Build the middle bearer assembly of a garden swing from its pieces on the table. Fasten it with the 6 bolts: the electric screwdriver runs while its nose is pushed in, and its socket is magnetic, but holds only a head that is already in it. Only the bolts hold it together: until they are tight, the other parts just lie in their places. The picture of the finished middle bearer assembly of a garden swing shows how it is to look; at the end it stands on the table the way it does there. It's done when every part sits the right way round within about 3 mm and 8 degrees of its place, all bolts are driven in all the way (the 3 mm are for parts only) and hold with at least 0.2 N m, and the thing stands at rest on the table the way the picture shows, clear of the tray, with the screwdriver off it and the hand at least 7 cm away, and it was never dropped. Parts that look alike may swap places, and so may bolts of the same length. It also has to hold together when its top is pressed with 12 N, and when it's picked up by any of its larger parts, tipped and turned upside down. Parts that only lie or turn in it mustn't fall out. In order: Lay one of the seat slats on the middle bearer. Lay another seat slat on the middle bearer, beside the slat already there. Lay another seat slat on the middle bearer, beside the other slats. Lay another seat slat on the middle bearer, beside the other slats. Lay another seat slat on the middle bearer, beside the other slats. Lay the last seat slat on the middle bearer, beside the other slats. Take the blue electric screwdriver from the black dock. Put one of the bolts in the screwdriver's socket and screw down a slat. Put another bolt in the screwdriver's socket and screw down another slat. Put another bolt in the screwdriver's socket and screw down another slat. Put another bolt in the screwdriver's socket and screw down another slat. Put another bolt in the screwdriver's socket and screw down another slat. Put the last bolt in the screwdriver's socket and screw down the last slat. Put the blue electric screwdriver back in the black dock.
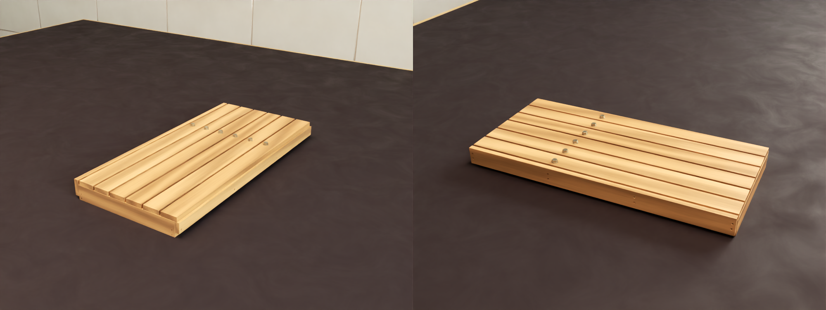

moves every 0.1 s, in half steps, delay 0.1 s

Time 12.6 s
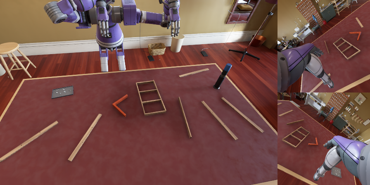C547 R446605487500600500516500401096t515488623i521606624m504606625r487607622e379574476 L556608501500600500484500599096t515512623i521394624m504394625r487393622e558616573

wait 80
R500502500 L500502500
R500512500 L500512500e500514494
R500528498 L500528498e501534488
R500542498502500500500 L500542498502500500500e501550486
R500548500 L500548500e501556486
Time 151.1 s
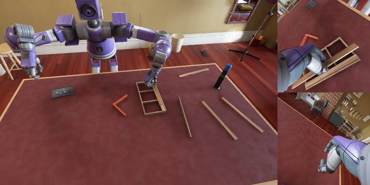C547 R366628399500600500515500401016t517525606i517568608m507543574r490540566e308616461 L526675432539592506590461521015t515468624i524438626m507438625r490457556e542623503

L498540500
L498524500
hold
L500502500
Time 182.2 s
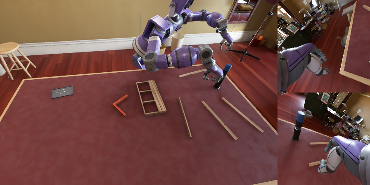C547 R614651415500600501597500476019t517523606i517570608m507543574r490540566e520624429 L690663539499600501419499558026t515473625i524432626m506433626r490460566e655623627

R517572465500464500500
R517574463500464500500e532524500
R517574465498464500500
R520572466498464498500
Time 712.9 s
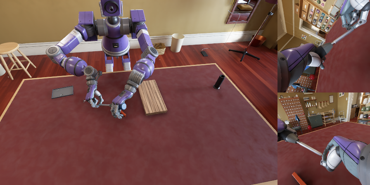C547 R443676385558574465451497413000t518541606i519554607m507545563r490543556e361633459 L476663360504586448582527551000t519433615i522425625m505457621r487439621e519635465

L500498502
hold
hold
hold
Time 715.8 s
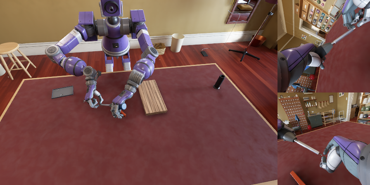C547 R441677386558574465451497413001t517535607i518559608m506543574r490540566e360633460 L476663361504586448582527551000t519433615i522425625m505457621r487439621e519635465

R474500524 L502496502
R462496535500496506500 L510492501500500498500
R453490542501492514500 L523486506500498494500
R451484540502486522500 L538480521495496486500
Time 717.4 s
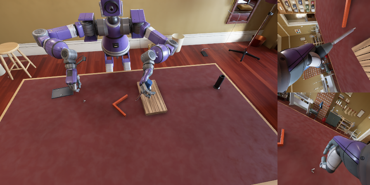C547 R404665410511599493504493400002t517535607i518560608m506543574r490540566e336615483 L523650391559551437576492565000t519433615i522425625m505457621r487439621e559634492

R477490516509486515500 L572486553488490471500
R488496507505492508500 L570486549488492473500
L568488545488492475500
L549500534493494482500
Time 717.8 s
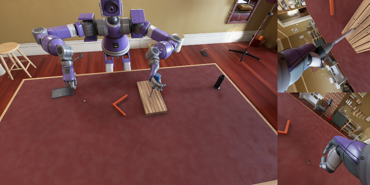C547 R398663414500600500516500401002t517535607i518560608m506543574r490540566e335614486 L539646402572530437569483570000t519433615i522425625m505457621r487439621e568632506

L528512522495496488500
L513520509e505500512
L504522502
hold
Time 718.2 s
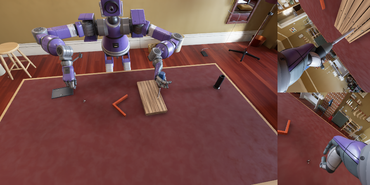C547 R398663414500600500516500401002t517535607i518560608m506543574r490540566e335614486 L547647407576520438565479573000t519433614i522425625m505457621r487439621e571632513

L498502500
hold
R500500500
hold
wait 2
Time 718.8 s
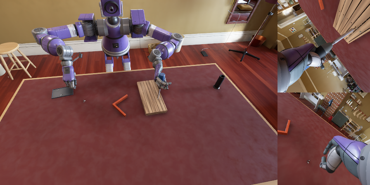C547 R398663414500600500516500401002t517535607i518560608m506543574r490540566e335614486 L547649407576520438565479573000t519433614i522425625m505457621r487439621e571632513

hold
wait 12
L500500502
L498502502
L498504500
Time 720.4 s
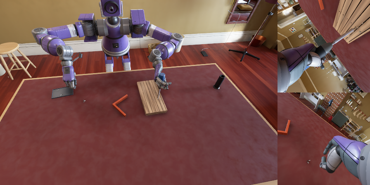C547 R398663414500600500516500401002t517535607i518560608m506543574r490540566e335614486 L547649408576520438565479573000t519433614i522425625m505457621r487439621e571632513

L498502500
hold
L500498502
L500502502
hold
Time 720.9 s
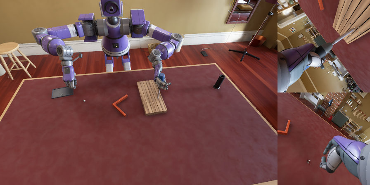C547 R398663414500600500516500401002t517535607i518560608m506543574r490540566e335614486 L547650408576520438565479573000t519433614i522425625m505457621r487439621e571633513

hold
L500502500
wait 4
Lt504473478
hold
L500498498
L500496498
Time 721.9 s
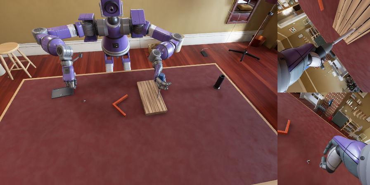C547 R398663414500600500516500401002t517535607i518560608m506543574r490540566e335614486 L547650408576520438565479573000t519433615i522425625m505457621r487439621e571633513

L498494498
L498492500
L498494500
L500500500
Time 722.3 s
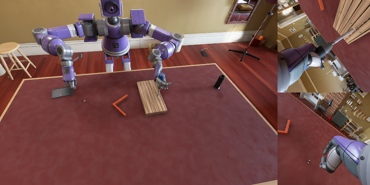C547 R398663414500600500516500401002t517535607i518560608m506543574r490540566e335614486 L547649407576520438565479573000t519433615i522425625m505457621r487439621e571633513

L498504500
L498504502
hold
hold
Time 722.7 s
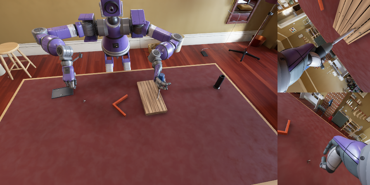C547 R398663414500600500516500401002t517535607i518560608m506543574r490540566e335614486 L546650408576520438565479573000t519433615i522425625m505457621r487439621e571633513

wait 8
L500496500
L502494498
hold
hold
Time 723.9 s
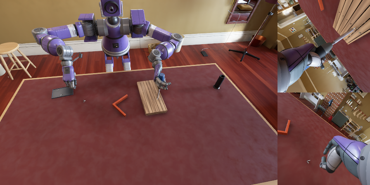C547 R398663414500600500516500401002t517535607i518560608m506543574r490540566e335614486 L547649407576520438565479573000t519433615i522425625m505457621r487439621e571633513

L498500502
L498502502
L500504500
L500504500
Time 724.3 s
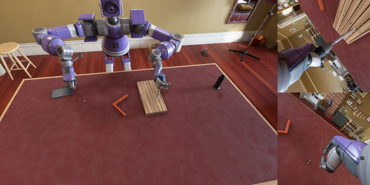C547 R398663414500600500516500401002t517535607i518560608m506543574r490540566e335614486 L547650407576520438565479573000t519433615i522425625m505457621r487439621e571633513

L498504500
hold
Lt503473478
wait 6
L500500500
L500498502
L500496502500498500500
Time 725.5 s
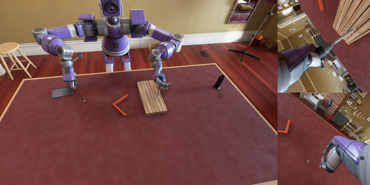C547 R398663414500600500516500401002t517535607i518560608m506543574r490540566e335614486 L546650407576520438565479573000t519433615i522425625m505457621r487439621e571633513

L500496500
hold
L500498500
L500502500
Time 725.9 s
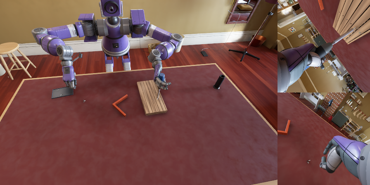C547 R398663414500600500516500401002t517535607i518560608m506543574r490540566e335614486 L547650407577520439564479574000t519433615i522425625m505457621r487439621e571633512

L500504500
hold
hold
hold
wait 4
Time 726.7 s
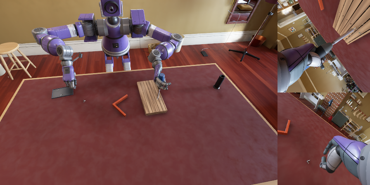C547 R398663414500600500516500401002t517535607i518560608m506543574r490540566e335614486 L547650407577520439564479574000t519433615i522425625m505457621r487439621e571633512

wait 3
L500498500
L500496498
L500494498
L500494500
hold
L500498502
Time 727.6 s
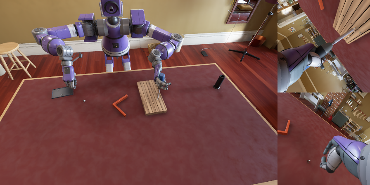C547 R398663414500600500516500401002t517535607i518560608m506543574r490540566e335614486 L547649407577520439564479574000t519433615i522425625m505457621r487439621e571633512

L500502502
L500504502
hold
hold
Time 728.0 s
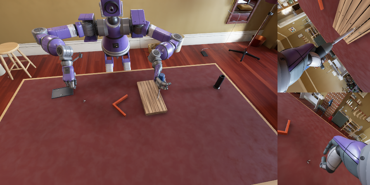C547 R398663414500600500516500401002t517535607i518560608m506543574r490540566e335614486 L547650408577520439564479574000t519433615i522425625m505457621r487439621e571633513

L500502500
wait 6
L500500500
L500496500
hold
L500494498
hold
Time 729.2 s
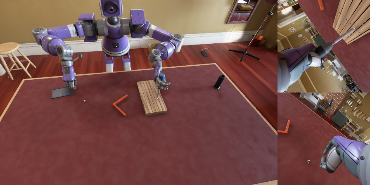C547 R398663414500600500516500401002t517535607i518560608m506543574r490540566e335614486 L547650408577520439564479574000t519433615i522425625m505457621r487439621e571633513

L502498500
hold
L500502502
L498502502
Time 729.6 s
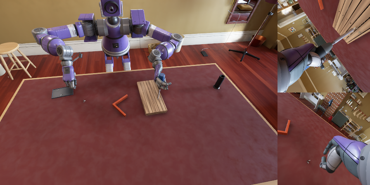C547 R398663414500600500516500401002t517535607i518560608m506543574r490540566e335614486 L547650407577520439564479574000t519433615i522425625m505457621r487439621e571633513

hold
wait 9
L500500500
L500498500
L500496498
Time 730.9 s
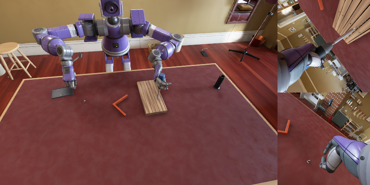C547 R398663414500600500516500401002t517535607i518560608m506543574r490540566e335614486 L547650408577520439564479574000t519433615i522425625m505457621r487439621e571633513

hold
L500494498
L498490500
hold
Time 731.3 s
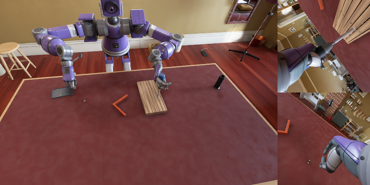C547 R398663414500600500516500401002t517535607i518560608m506543574r490540566e335614486 L547649407577520439564479574000t519433615i522425625m505457621r487439621e571633512

L500496500
L500498500
hold
hold
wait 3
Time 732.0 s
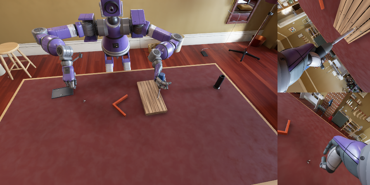C547 R398663414500600500516500401002t517535607i518560608m506543574r490540566e335614486 L547649407577520439564479574000t519433615i522425625m505457621r487439621e571633512

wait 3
L500500500
L502504502
hold
L500502502
hold
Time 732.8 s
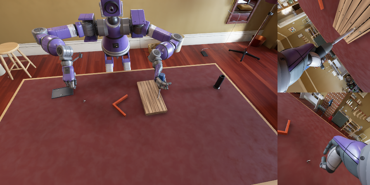C547 R398663414500600500516500401002t517535607i518560608m506543574r490540566e335614486 L547649407577520439564479574000t519433615i522425625m505457621r487439621e571633513

L500500502
L500502502
L500504500
hold
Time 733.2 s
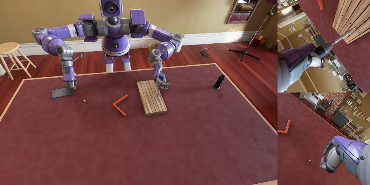C547 R398663414500600500516500401002t517535607i518560608m506543574r490540566e335614486 L547650408577520439564479574000t519433615i522425625m505457621r487439621e571633513

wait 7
L500500500
L500496500
hold
L500494498
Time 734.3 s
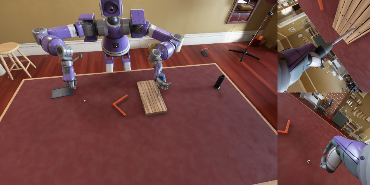C547 R398663414500600500516500401002t517535607i518560608m506543574r490540566e335614486 L547650408577520439564479574000t519433615i522425625m505457621r487439621e571633513

hold
hold
L500500500
L498504500
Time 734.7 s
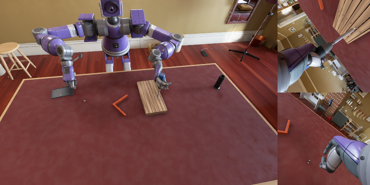C547 R398663414500600500516500401002t517535607i518560608m506543574r490540566e335614486 L547649407577520439564479574000t519433615i522425625m505457621r487439621e571633513

L498504500
hold
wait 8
L500498502
L502496502
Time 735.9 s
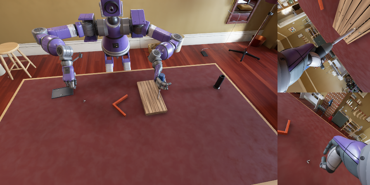C547 R398663414500600500516500401002t517535607i518560608m506543574r490540566e335614486 L547650407577520439564479574000t519433615i522425625m505457621r487439621e571633513

L500494500
hold
hold
L498498500
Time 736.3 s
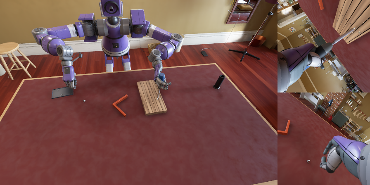C547 R398663414500600500516500401002t517535607i518560608m506543574r490540566e335614486 L547650408577520439564479574000t519433615i522425625m505457621r487439621e571633513

L498502500
L498504500
hold
L500502500
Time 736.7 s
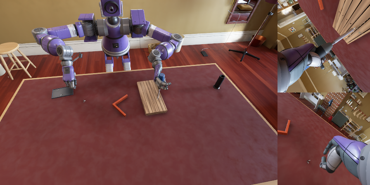C547 R398663414500600500516500401002t517535607i518560608m506543574r490540566e335614486 L547650408577520439564479574000t519433615i522425625m505457621r487439621e571633513

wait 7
L500498500
L500496500
L500494500
L500492498
L500494498
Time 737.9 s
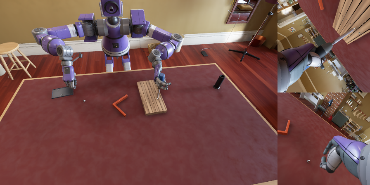C547 R398663414500600500516500401002t517535607i518560608m506543574r490540566e335614486 L547650408577520439564479574000t519433615i522425625m505457621r487439621e571633513

L498500498
L500502500
L500504500
hold
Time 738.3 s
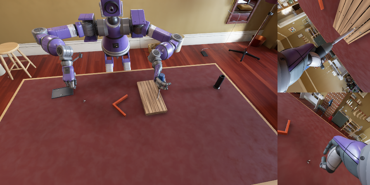C547 R398663414500600500516500401002t517535607i518560608m506543574r490540566e335614486 L547650407577520439564479574000t519433615i522425625m505457621r487439621e570633512

hold
Lm500507496
hold
hold
Lm500506497
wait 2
L500500502
L500502502
hold
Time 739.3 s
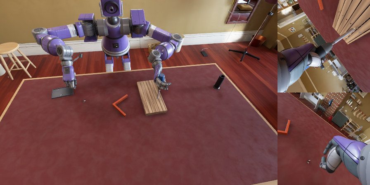C547 R398663414500600500516500401002t517535607i518560608m506543574r490540566e335614486 L547650407577520439564479574000t519433615i522425625m505458621r487439621e570634512

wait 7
L498500500
L498504500
L500508500
L500508502
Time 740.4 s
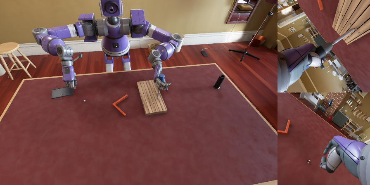C547 R398663414500600500516500401002t517535607i518560608m506543574r490540566e335614486 L547651407577520439564479574000t519433615i522425625m505457621r487439621e570634512

L498506502
L498508500
L500510500
L502510500
